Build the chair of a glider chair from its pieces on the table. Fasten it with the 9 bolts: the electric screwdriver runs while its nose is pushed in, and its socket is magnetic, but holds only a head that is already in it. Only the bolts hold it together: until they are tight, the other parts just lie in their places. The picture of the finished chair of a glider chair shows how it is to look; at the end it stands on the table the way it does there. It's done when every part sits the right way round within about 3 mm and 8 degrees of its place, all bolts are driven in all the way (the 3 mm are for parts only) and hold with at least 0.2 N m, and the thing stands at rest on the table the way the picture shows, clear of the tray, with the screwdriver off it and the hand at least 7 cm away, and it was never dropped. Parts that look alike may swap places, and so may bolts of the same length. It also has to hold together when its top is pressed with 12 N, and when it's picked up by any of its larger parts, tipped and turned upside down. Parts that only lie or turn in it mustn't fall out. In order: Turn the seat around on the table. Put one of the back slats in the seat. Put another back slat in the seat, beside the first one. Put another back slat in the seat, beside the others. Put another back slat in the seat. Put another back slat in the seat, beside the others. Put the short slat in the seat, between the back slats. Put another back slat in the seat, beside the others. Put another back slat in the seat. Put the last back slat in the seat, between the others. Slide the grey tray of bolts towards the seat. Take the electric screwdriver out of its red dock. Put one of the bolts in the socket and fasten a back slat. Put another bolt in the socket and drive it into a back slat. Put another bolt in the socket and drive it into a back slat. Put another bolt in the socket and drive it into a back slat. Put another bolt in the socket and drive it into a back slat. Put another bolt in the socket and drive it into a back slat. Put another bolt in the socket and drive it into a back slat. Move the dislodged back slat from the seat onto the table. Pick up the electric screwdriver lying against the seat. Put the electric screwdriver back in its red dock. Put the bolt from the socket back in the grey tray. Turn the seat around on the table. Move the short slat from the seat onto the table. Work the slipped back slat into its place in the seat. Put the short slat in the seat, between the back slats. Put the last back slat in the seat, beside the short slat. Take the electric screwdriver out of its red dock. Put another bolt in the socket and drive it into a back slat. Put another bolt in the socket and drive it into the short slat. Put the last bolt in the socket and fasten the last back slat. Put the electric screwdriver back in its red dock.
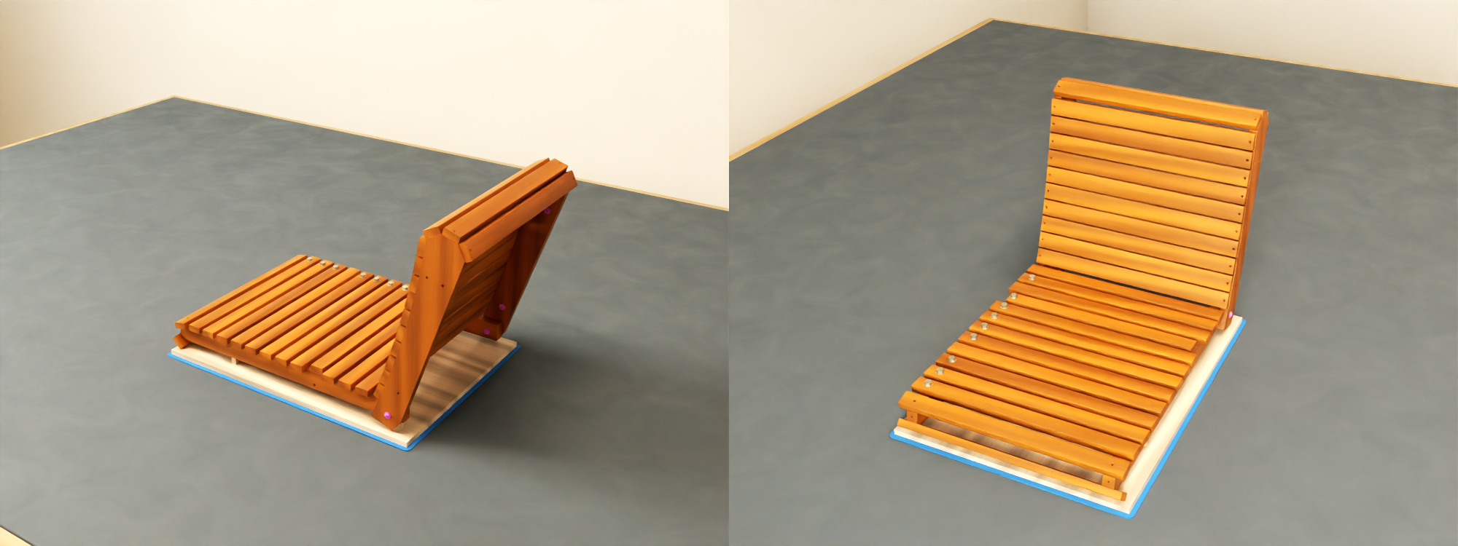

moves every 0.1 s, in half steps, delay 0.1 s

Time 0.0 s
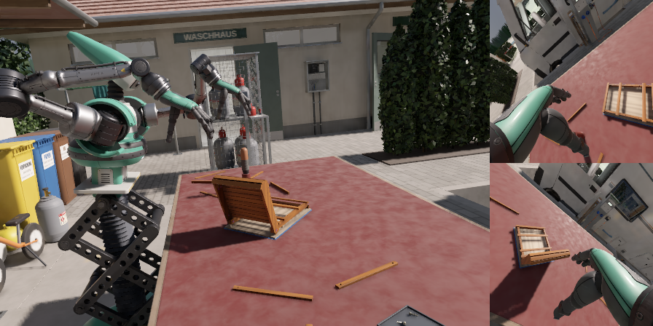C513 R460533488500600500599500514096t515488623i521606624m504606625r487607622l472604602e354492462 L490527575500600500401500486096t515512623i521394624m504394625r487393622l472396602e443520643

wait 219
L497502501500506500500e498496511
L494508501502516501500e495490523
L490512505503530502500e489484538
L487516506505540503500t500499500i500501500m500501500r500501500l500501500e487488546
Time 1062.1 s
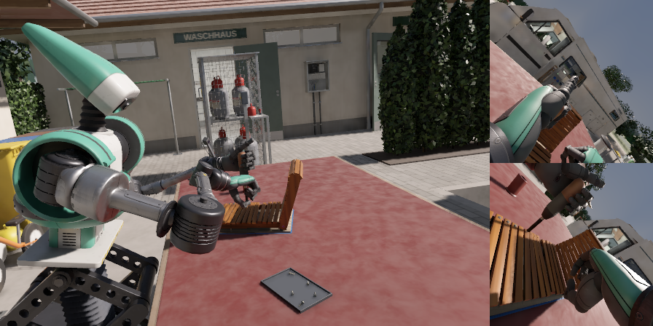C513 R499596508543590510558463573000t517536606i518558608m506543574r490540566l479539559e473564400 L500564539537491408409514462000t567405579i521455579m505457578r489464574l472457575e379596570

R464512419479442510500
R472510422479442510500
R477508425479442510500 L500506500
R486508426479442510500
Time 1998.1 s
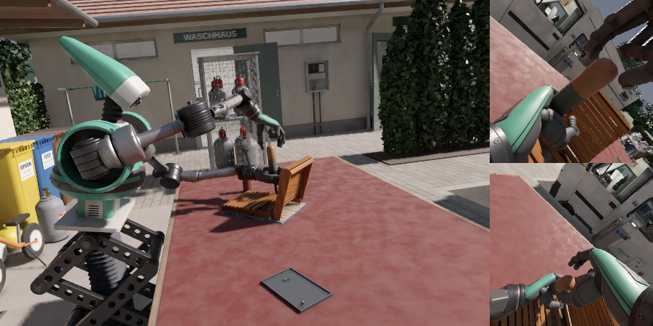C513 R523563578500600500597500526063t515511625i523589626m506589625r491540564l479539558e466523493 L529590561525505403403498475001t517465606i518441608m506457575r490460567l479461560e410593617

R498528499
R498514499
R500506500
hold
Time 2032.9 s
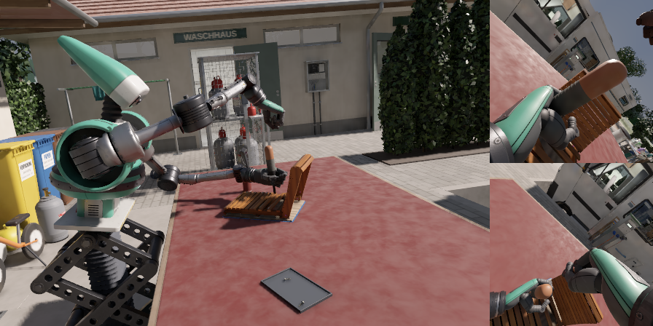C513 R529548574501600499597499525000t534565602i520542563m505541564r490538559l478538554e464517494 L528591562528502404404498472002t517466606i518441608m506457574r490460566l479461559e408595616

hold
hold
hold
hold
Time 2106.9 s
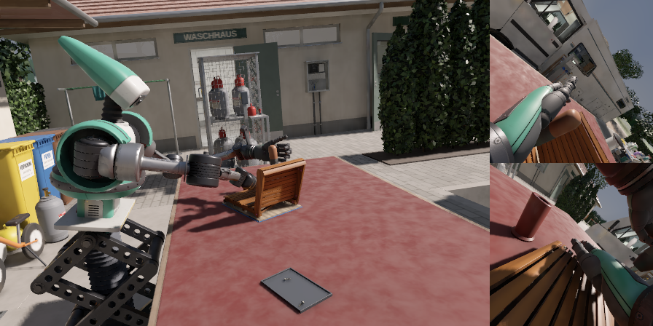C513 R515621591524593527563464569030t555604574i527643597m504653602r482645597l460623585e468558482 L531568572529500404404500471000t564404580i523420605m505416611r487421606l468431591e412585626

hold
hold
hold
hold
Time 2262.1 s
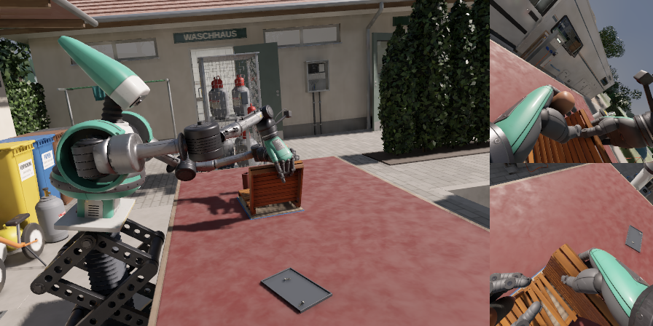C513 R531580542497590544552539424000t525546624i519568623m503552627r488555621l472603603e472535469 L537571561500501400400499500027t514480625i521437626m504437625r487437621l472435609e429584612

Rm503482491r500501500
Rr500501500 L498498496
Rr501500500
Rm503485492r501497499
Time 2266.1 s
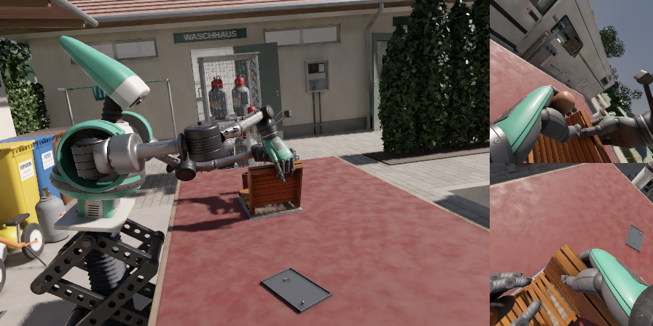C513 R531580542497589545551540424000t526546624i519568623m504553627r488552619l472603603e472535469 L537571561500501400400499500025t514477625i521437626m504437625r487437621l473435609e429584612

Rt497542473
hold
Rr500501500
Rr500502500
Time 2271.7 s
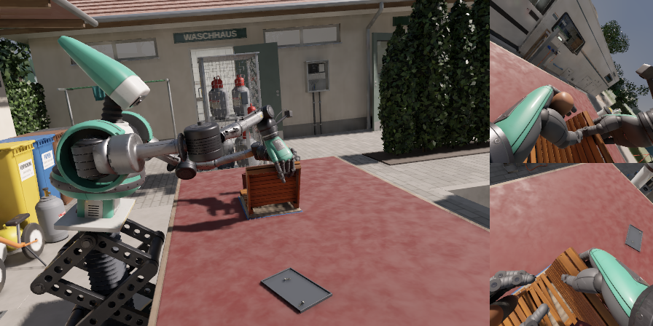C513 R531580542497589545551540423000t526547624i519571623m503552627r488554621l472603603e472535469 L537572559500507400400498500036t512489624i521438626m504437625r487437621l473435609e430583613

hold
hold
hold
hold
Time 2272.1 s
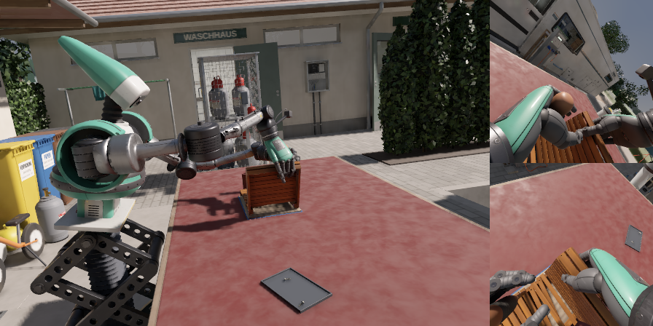C513 R531580542498590544551539423000t526547624i519571623m503552627r488554621l472603603e472535469 L537572559500507400400498500036t512489624i521438626m504437625r487437621l473435609e430583613

hold
hold
Ri502483497 Lt504478500
Rm502483491 Lt503479500
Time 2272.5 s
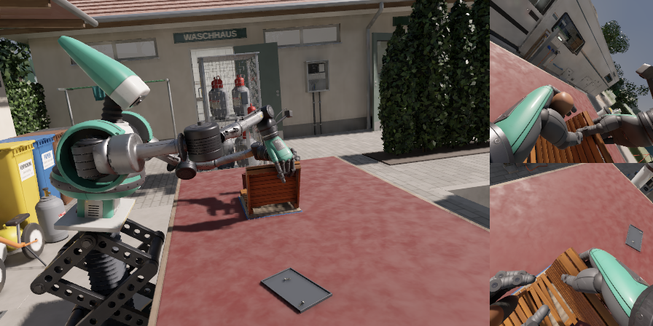C513 R531580542497589545551540424000t527547624i519572623m503553627r488554621l472603603e472535469 L537572559500507400400498500036t512489624i521437626m504437625r487437621l473435609e430583613

Rm502481490
Lt503482500
hold
Lt503482500
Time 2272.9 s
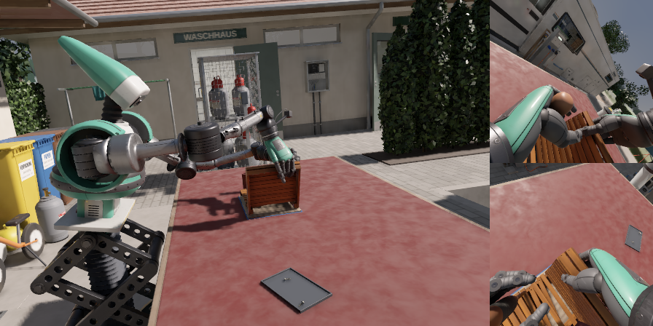C513 R531580542498590544551539423000t526548624i519571623m503552627r488554621l472603603e472535469 L537572559500507400400498500037t512489624i521438626m504437625r487437621l473435609e430583613

Rm502483491
hold
Rm502482491
Rr500498499 Lt503480499
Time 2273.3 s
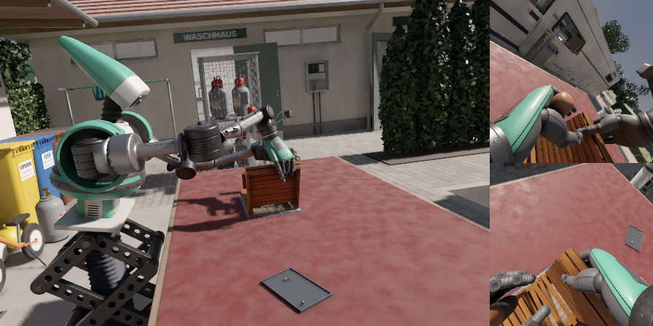C513 R531580542498590544551539423000t527548624i519571623m503552626r488555621l472603603e472535469 L537572559500508400400498499035t512487625i521438626m504437625r487437621l473435609e429583613

Lt503479500
Rm502481491
Rm502482491 Lt503480500
Rm502484491
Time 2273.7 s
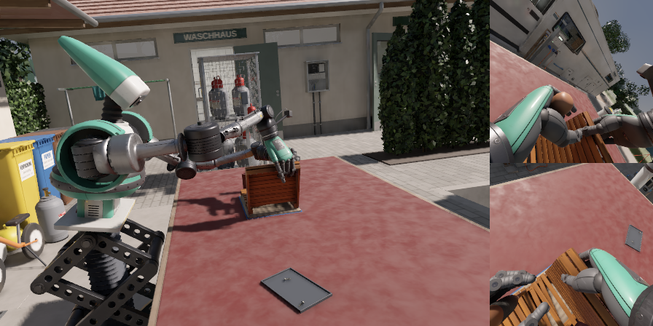C513 R531580542497589545551540423000t527547624i519571623m503552627r488554620l472603603e472535469 L537572559500508400400497499037t512489624i521438626m504437625r487437621l473435609e430582613

Rm502482491
Lt503479499
Lt503481500
Rm503482491
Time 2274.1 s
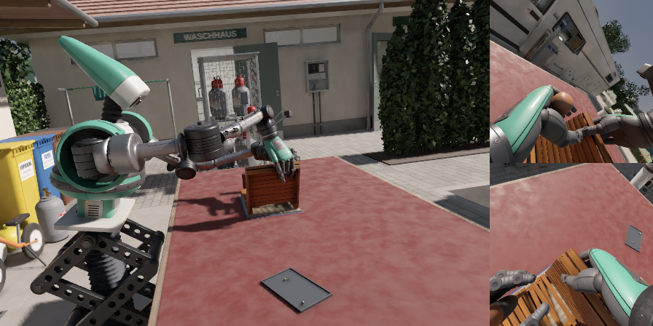C513 R531580542497589545551540424000t527548623i519571623m503552627r488555621l472603603e472535469 L537572559501508400400497499036t512488624i521438626m504437625r487437621l473435609e429582613

L497500486496502495500
L497500486t504478500
Rr501497499
Lt504477500
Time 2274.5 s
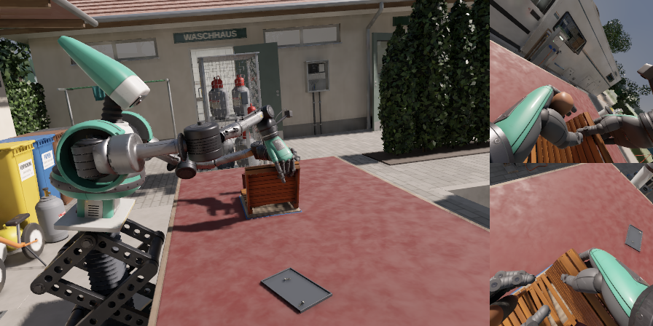C513 R531580542497589545551540424000t527548624i519571623m502551627r487556621l472603603e472535469 L537572559501509400400497499039t511492624i521438626m504437625r487437621l473435609e430582613

Rr501495498 Lt503479500
hold
hold
hold
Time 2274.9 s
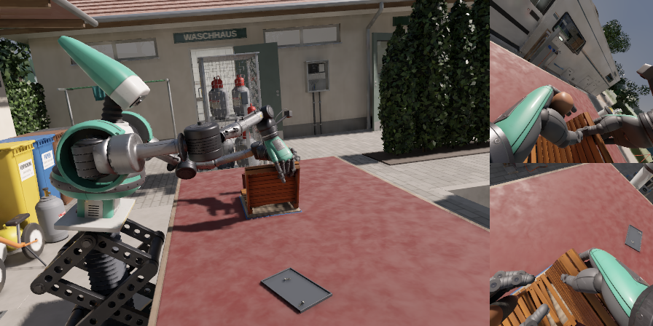C513 R531580542498589545551540424000t527547624i519571623m502551626r487556621l472602603e472535469 L537572559501508400400497499038t512491624i521438626m504437625r487437621l473435609e430582613

hold
hold
Lt504477500
Lt504478500
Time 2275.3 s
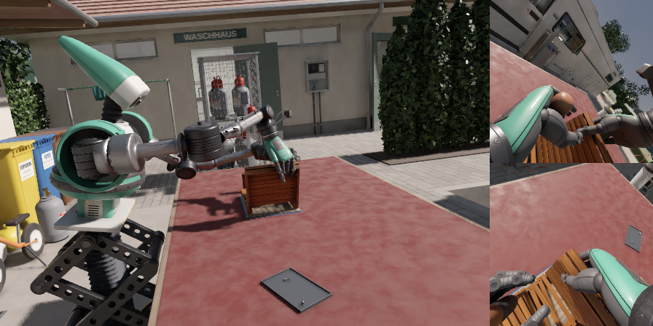C513 R531580542498590544551539423000t527547624i519571623m502550626r487555621l472602603e472535469 L537572559500508400400498499038t511491624i521438626m504437625r487437621l473435609e430582613

hold
hold
Lt503480500
hold
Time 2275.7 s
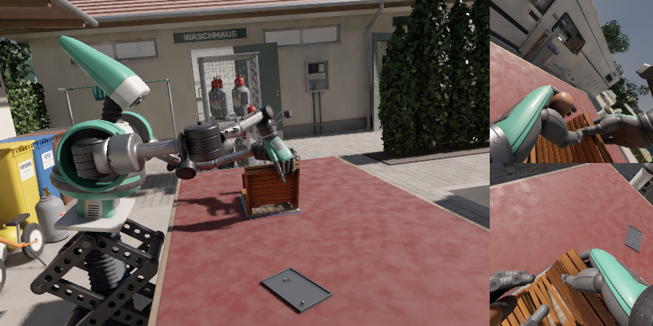C513 R531580542498590544551539423000t527547624i519571623m503550626r487555621l472602603e472535469 L537572559500508400400498499037t512490624i521438626m504437625r487437621l473435609e430582613

hold
hold
Lt503477500
hold
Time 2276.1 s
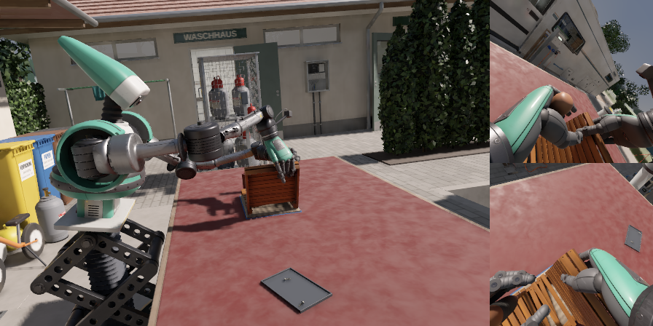C513 R531580542498590544551539423000t528547624i519571623m502551626r487555621l472602603e472535469 L537572559500508400400498499039t512492624i521438626m504437625r487437621l473435609e430582613

hold
hold
hold
hold
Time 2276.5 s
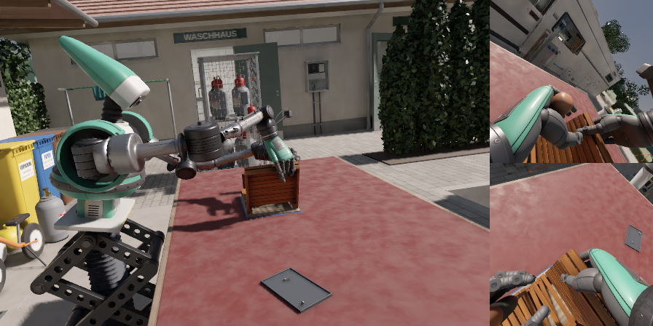C513 R531580542498590544551539423000t527547624i519571623m503550626r487555621l472602603e472535469 L537572559500508400400498499039t511491624i521438626m504437625r487437621l473435609e430582613

hold
hold
hold
hold
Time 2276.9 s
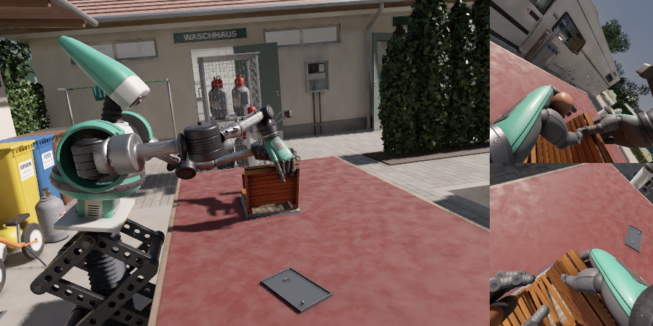C513 R531580542498590544551539423000t528547624i519571623m503550626r487555621l472602603e472535469 L537572559500508400400498499038t511490624i521438626m504437625r487437621l473435609e430582613

hold
Rm503486492
Rm503483491
hold
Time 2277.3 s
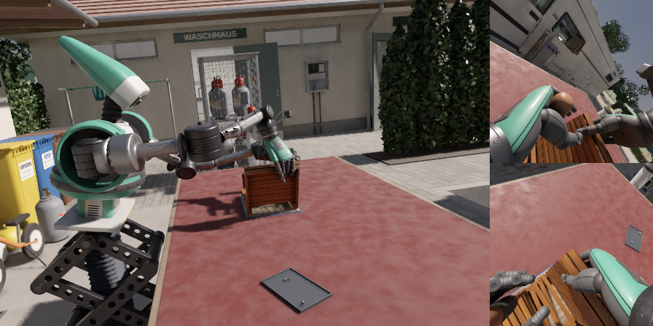C513 R531580542498590544551539423000t527548624i519571623m502550626r487555621l472602603e472535469 L537572559500508400400498499039t511492624i521438626m504437625r487437621l473435609e430582613

Rm503484492
Rm503483491r500499500
Rr500501501
hold
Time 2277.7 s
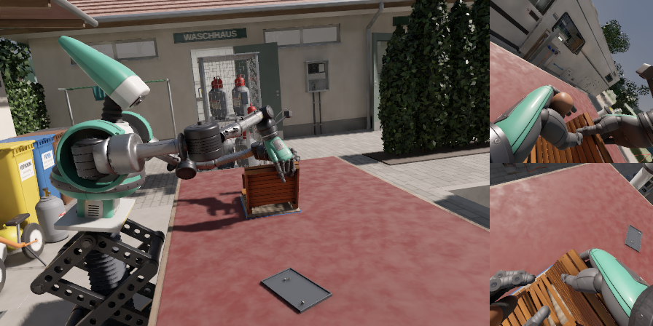C513 R531580542498590544551539423000t527548624i519571623m503551626r488552620l472602603e472535469 L537572559500508400400498499040t511492624i521438626m504437625r487437621l473435609e430582613

Rm503483491r500502501 L497500486
L497500483498502496500
Rr501499499 L496500481
L497500479498502496500
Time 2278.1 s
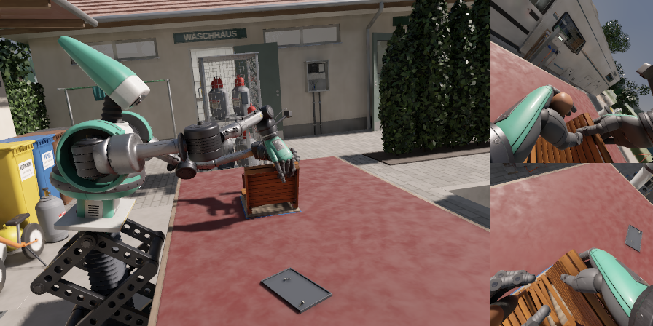C513 R531580542497590544551539423000t528548623i519571623m503551626r487555621l472602603e472535469 L537572558500509400400498499040t511492624i521438626m504437625r487437621l473435609e430582613

Rt495539474m502485491r500498499 L497498479499502497500
Rt495540474m502482491r500497499 L497498479
Rr500497499 L497498479
Rt495539474m502484492r500499500
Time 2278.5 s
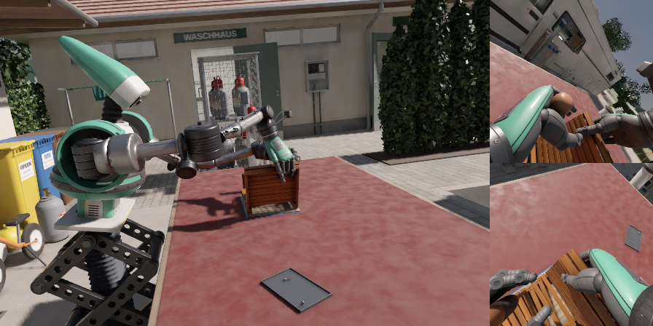C513 R531580542498590544550539423000t528548623i519573623m504552626r488553620l472602603e472535469 L538572558500510400400497500039t511492624i521438626m504437625r487437621l473435609e430582613

Rt495540474m502482491r500502501
hold
Rm503484492
Rm503483491r501498499
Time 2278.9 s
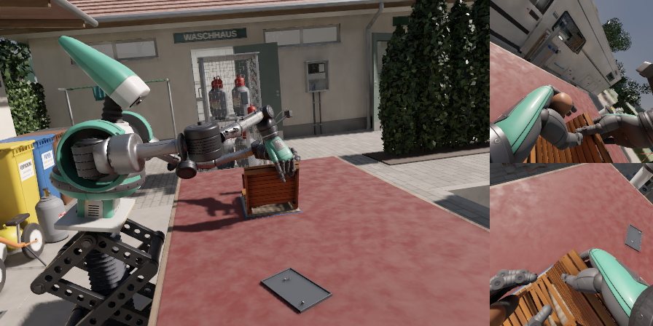C513 R531580541498590545550539423000t527548623i519572623m502551626r487556621l472602603e472535469 L538572557500510400400497499041t511494623i521438626m504437625r487437621l473435609e430582613

Rr501495498
Rr500497499
hold
Rr500501500
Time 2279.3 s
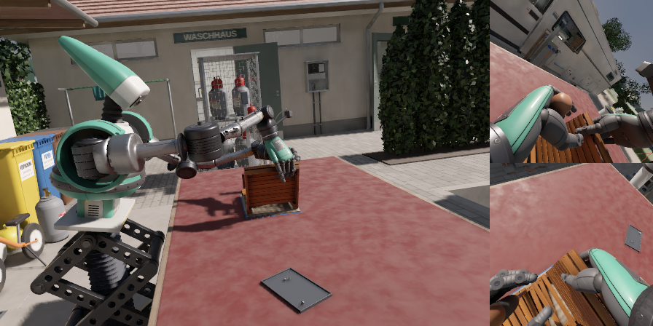C513 R531580541498590544551539423000t528548623i519572623m504552626r488553620l472602603e472535469 L538572557500510400400498500042t511494623i521438626m504437625r487437621l473435609e430582613

Rr500503501
Lt503475501
Rt495539474m501484491r500499500
Rt495539474m502481491
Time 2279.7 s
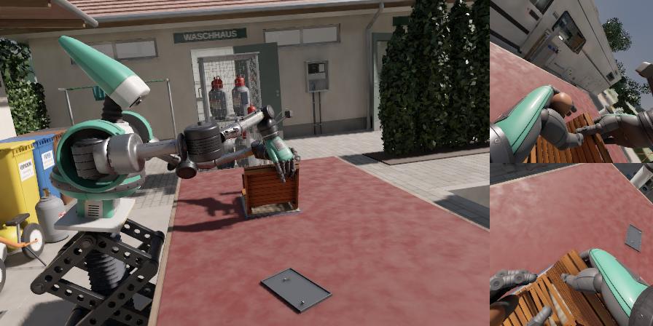C513 R531580541498590544550540423000t528548623i519572623m504552627r488555621l472602603e472535469 L538572557500510401400497500041t512494624i521438626m504437625r487437621l473435609e430582613

Lt503474501
Rr500501500
Rm503483491r500502501
Rm503483491
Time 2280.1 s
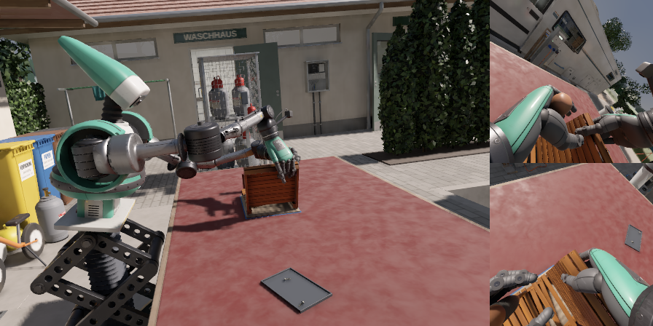C513 R531580541498590544550539423000t527548623i519572623m503551627r488553620l472602603e472535469 L538572557500510400400497500043t512496624i521438626m504437625r487437621l473435609e430582613

Rr501497499
hold
Rr501497498
Rr500497499
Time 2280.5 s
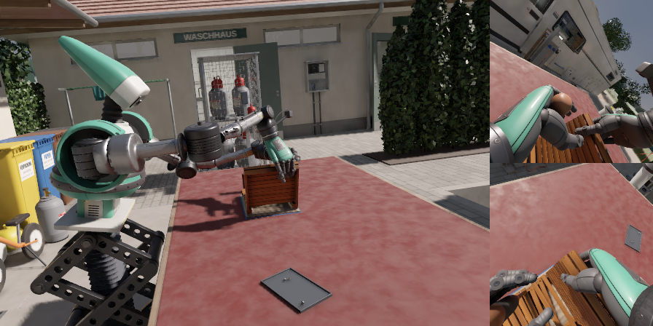C513 R531580541498590544551539423000t528548623i519571623m503551626r488556621l472602603e472535469 L538572557500510400400497499044t511497624i521438626m504437625r487437621l473435609e430582613

Rr501496498
hold
hold
Rr500497499
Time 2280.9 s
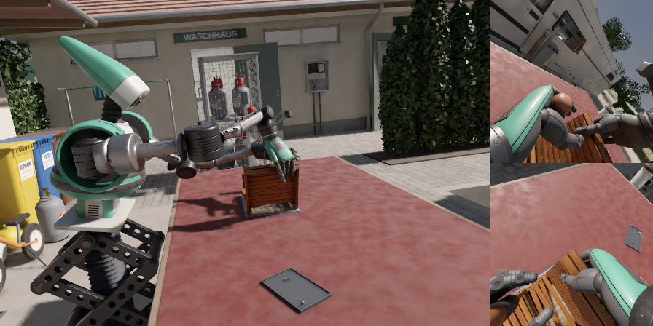C513 R531580541498590544551539423000t528548623i519571623m503551626r488555620l472602603e472535469 L538572557500510400400497500043t511496624i521438626m504437625r487437621l473435609e430582613

hold
hold
Rr500499500
Rr500501501
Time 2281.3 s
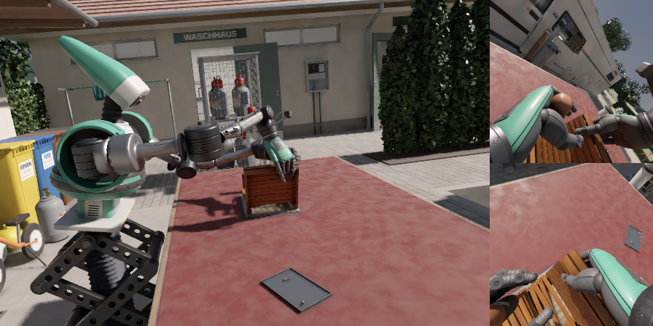C513 R531580541498590544551539423000t528548623i519572623m503551626r488552620l472602603e472535469 L538572557500510400400498500042t511494624i521438626m504437625r487437621l473435609e430582613

Rr500502501
Rr500502501 Lt504471501
hold
hold
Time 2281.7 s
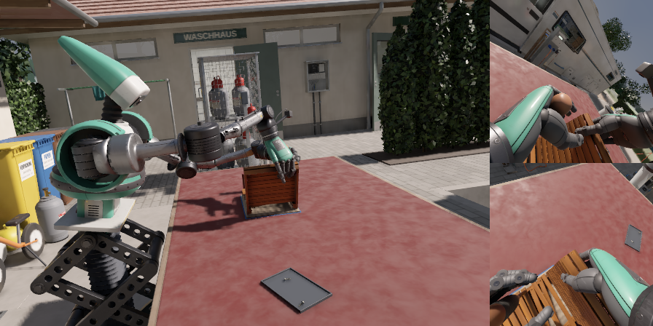C513 R531580541498590544550539423000t528548623i519572623m503551626r488555621l472602603e472535469 L538572557500510400400497500043t511496624i521438626m504437625r487437621l473435609e430582613

Rr500499499
hold
Rr500498499
Rr501497499
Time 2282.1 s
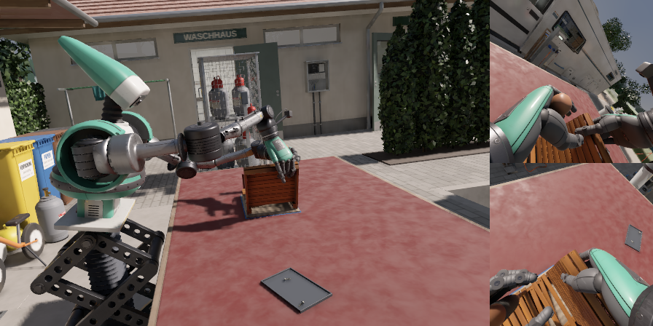C513 R531580541498590544550539423000t528548623i519572623m503551626r487554620l472602603e472535469 L538572557500510401400497499044t511496624i521438626m504437625r487437621l473435609e430582613

hold
Rr500499500
Rm502485491
Rm503483491r500499500 Lt503473501
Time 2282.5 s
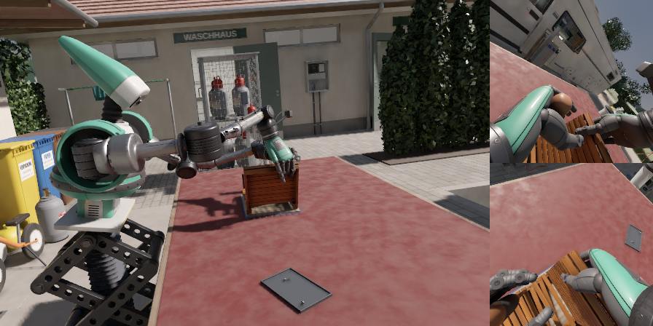C513 R531580541497589545550540423000t528548623i519571623m503551627r488554620l472602603e472535468 L538572557500510401400498499043t512496624i521438626m504437625r487437621l473435609e430582613

Rt494539475r500502501
Rr500503501 Lt504472501
hold
Rr501499499
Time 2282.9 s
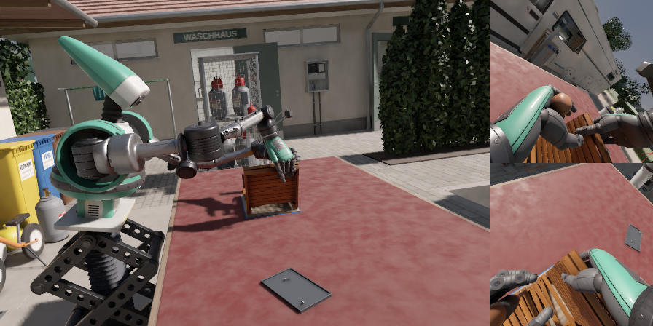C513 R531580541498590545550539423000t528549623i518573623m502551626r487555621l472602603e472535469 L538572557500510401400497500044t511496624i521438626m504437625r487437621l473435609e430582613

Rr501497499
Rm503485492r501495498
Rm503483491
Rr501494498
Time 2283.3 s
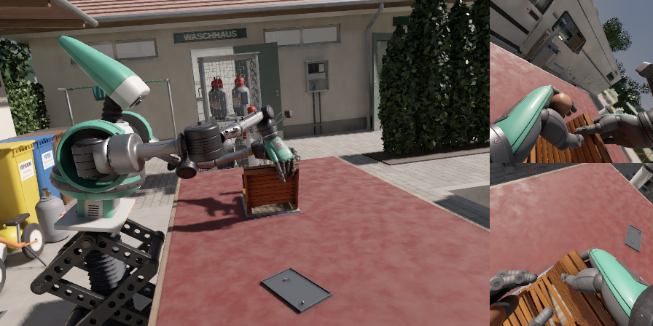C513 R531580541498590544550539423000t528548623i519572623m502551626r487557622l472602603e472535469 L538572557500510401400498500043t511495624i521438626m504437625r487437621l473435609e430582613

Rr501497499 L497502483t504472501
Rr500502501
hold
Lt504475500
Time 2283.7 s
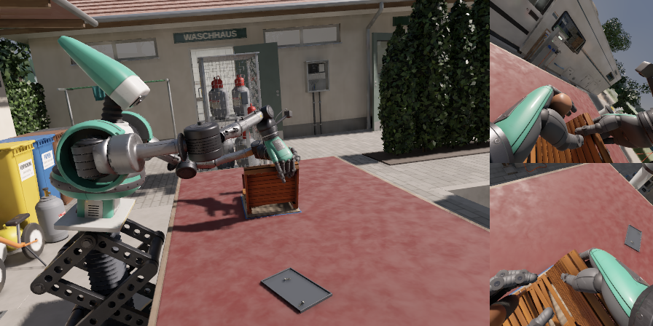C513 R531580541498590544550539423000t529548623i519573623m504551626r488552620l472602603e472535469 L537572557500510401400498500041t511493624i521438626m504437625r487437621l473435609e430582613

hold
Rr500499500
hold
Lt503475501
